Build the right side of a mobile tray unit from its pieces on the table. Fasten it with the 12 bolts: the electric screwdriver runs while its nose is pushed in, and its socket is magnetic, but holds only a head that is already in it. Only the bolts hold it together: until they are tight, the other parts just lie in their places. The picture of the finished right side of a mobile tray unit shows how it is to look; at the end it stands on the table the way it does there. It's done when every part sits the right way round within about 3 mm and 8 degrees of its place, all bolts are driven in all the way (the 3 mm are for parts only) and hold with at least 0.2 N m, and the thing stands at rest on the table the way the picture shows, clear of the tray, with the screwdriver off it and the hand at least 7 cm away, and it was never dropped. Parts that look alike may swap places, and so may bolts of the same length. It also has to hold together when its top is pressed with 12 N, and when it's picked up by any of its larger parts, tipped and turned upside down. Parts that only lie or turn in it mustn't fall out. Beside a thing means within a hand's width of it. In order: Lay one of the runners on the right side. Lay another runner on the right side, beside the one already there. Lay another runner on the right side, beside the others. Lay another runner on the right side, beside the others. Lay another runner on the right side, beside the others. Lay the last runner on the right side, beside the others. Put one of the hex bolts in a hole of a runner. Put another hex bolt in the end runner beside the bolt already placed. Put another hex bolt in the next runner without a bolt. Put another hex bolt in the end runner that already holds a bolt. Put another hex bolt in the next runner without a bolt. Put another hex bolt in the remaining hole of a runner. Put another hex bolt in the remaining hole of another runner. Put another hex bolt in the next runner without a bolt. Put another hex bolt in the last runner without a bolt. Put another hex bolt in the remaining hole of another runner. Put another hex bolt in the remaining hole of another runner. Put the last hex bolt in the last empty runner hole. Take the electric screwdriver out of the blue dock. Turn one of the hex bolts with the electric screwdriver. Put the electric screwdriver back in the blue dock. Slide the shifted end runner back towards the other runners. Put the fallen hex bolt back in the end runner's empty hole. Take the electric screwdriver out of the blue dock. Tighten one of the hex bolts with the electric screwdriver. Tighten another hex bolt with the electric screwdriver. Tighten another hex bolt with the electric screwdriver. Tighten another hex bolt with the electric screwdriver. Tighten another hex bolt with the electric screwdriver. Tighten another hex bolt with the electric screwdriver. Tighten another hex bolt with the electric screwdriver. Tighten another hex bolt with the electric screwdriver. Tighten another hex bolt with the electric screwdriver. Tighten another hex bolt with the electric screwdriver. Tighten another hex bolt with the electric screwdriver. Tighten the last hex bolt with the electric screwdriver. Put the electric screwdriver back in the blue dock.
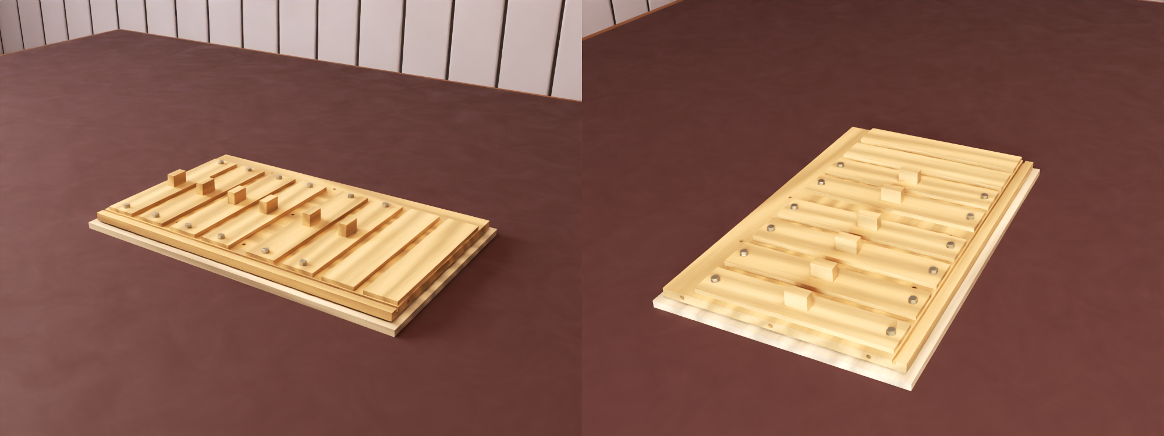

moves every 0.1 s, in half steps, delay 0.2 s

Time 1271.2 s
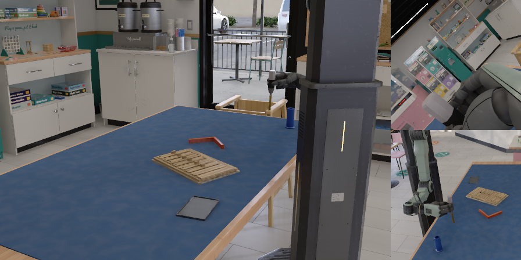C517 R597597779406512467467500594022t517535648i529576650m509577649r486552567e626599690

R577486563494526496500
R570490558495524498500
R558498548496520497500
R544508537496516497500
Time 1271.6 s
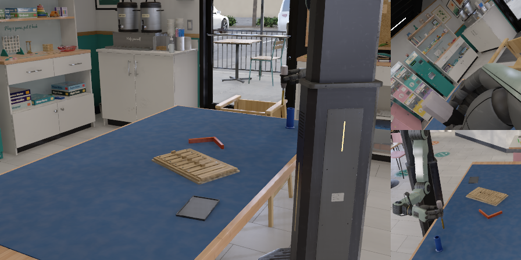C517 R615593794402514486486505599022t517535648i531576650m509578649r486552567e632597697

R529514524497510499500
R514514511
R504510503
hold
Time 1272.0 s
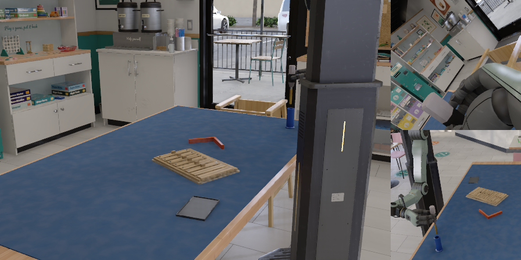C517 R625595802401515497498508600022t517535648i531576650m509578649r486552567e636595701

R499500498
hold
hold
hold
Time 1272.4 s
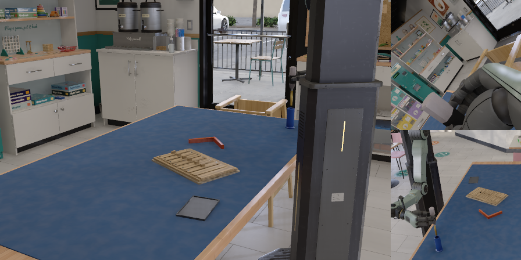C517 R626596802401515497498508600022t517535648i531576650m509578649r486552567e636595701

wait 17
R500504500
R500514500
R500528500500502500500
R501542497499502498500
R501554497
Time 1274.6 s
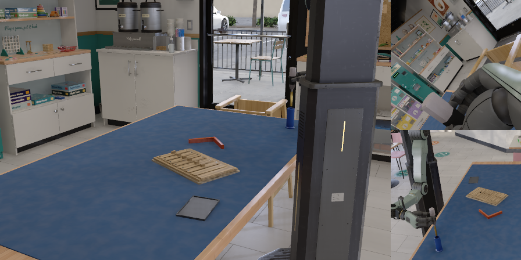C517 R626598802401515497498508600022t517535648i531576650m509578649r486552567e636595701

R500562500
R500560500
R501552502
R503540501
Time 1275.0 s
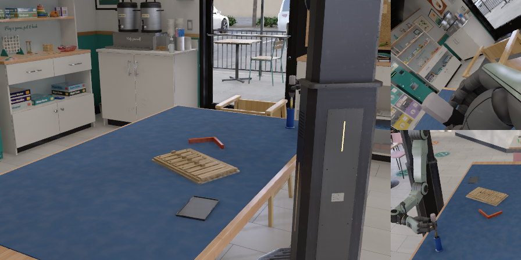C517 R626610802401515498499508600022t517535648i531576650m509578649r486552567e636595701

R502526499
R499518498
R499516498
R499516498
